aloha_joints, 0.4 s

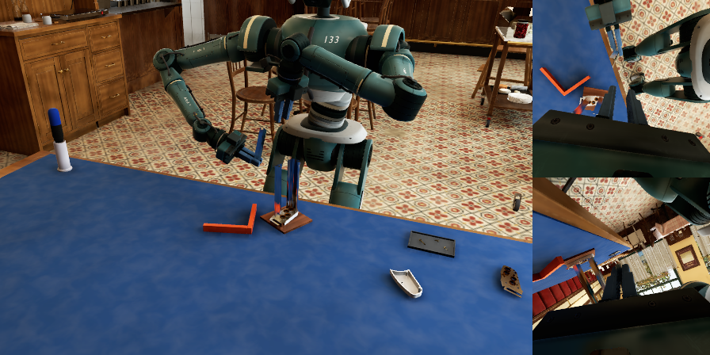R joints 54 70 -102 120 -24 29 -103, 271 -105 93, -4 94 -35, -97 5 23, 6. L joints 81 20 -70 116 -81 95 -19, 305 -12 266, -18 -22 -96, -89 44 6, 20. Torso joints 393. Base. Camera 1423 457 670, -81 -37 -44, -42 91 1
[1.414, 0.353, -1.221, 2.032, -1.416, 1.657, -0.337, 0.18, 0.941, 1.224, -1.779, 2.089, -0.410, 0.508, -1.799, 0.05, 0.393, 0.000, 0.000, 0.000]

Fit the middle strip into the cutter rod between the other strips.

[1.414, 0.353, -1.221, 2.031, -1.415, 1.657, -0.334, 0.18, 0.840, 1.096, -1.716, 2.060, -0.382, 0.427, -1.907, 0.04, 0.393, 0.000, 0.000, 0.000]
